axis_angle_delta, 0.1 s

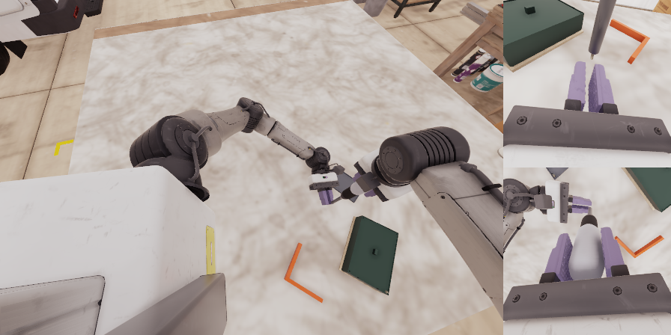R 469 164 1063, 20 6 -98, 29 -96 0, 34. L 466 174 834, -2 -99 -14, -100 2 0, 9. Base. Camera 167 60 1456, 5 42 -91, 99 -12 0

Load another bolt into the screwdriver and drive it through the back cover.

right position: 0.6 -0.3 0.0; rotation: 0.00 0.00 -1.00 3.6; gripper: 1.3
left position: 0.0 0.0 0.0; gripper: 0.9
